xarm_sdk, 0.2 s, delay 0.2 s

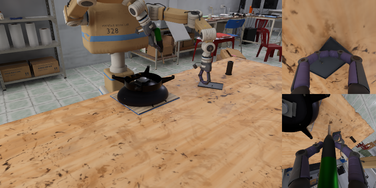R 391 108 273, 12 52 -84, -60 72 36, 26, tips 0 -22 146, 0 21 146. L 471 396 14, 1 0 -100, -99 16 -1, 0, tips 0 7 130, 0 -6 130. Base. Camera 1399 -518 542, -81 41 -43, 45 89 0
right.set_servo_cartesian([390.8, 108.4, 272.6, 157.0, 23.7, -149.8])
right.set_gripper_position(178)
right.move_thumb(0.0, -21.8, 145.6)
right.move_index(0.0, 21.2, 145.8)
left.set_servo_cartesian([471.0, 396.1, 14.5, -179.4, 0.2, -99.1])
left.set_gripper_position(0)
left.move_thumb(0.0, 7.0, 129.6)
left.move_index(0.0, -6.0, 130.5)
base.move(0.0, 0.0, 0.0)

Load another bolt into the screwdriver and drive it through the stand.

right.set_servo_cartesian([389.8, 108.0, 274.0, 157.0, 23.8, -149.8])
right.set_gripper_position(78)
right.move_thumb(0.0, 6.1, 132.7)
right.move_index(0.0, -17.2, 125.2)
left.set_servo_cartesian([454.5, 364.5, 57.7, -168.8, 5.3, -115.4])
left.move_thumb(0.0, 2.9, 126.6)
left.move_index(0.0, 2.1, 125.5)
